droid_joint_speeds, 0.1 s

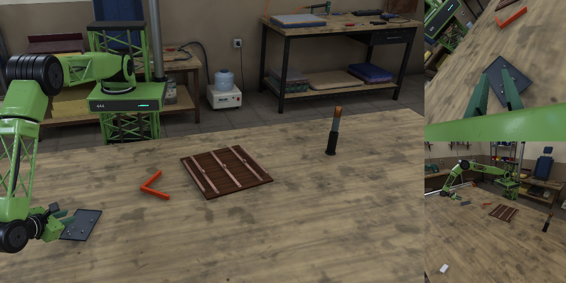R joints 6 70 71 16 101 32, 850 -10 81, -82 35 -46, 52 80 -31, 26. Torso joints 700. Base. Camera 1745 447 874, -87 1 -50, 2 100 -1

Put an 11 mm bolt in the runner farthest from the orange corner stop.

[-0.21, 0.16, -0.22, -0.48, 0.27, -1.06, 0.75, 0.001, 0.000, 0.000, 0.00]
